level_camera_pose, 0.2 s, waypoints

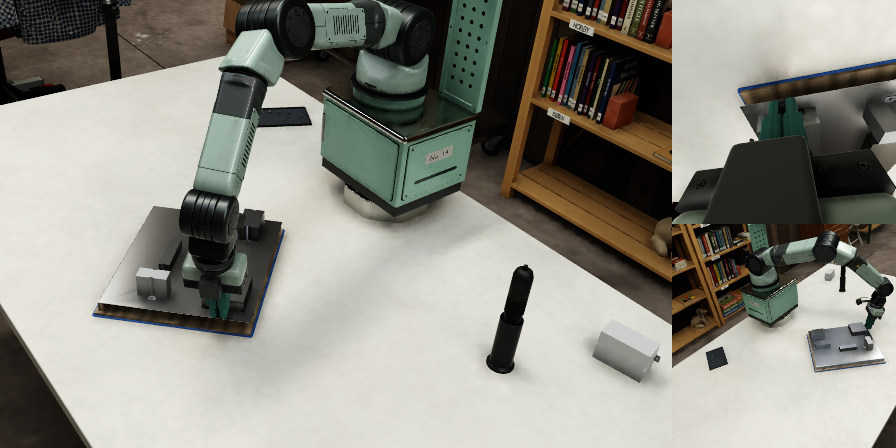R -137 876 1001, 3 98 20, -99 0 12, 6. Camera 1687, 4 57 82, 100 -7 0
R466719500503598520401500512006

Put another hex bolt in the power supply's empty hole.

R466720501503598521401500512003
